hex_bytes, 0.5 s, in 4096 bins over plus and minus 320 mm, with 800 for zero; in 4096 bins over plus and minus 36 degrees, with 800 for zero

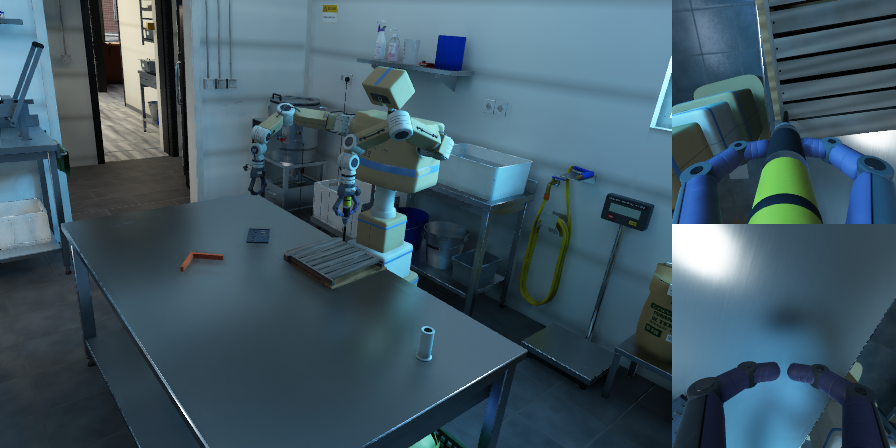R -334 805 2345, 1 100 0, 54 0 84, 6, tips 0 -12 130, 0 11 130. L 95 737 1953, 4 100 -2, -81 2 -59, 24, tips 0 22 130, 0 -19 130. Base. Camera 894, 3 37 93, 100 -7 0

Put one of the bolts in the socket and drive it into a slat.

800800800800800800F2F80080080080080080080B80480B800800800ECB800800800800800800800800800
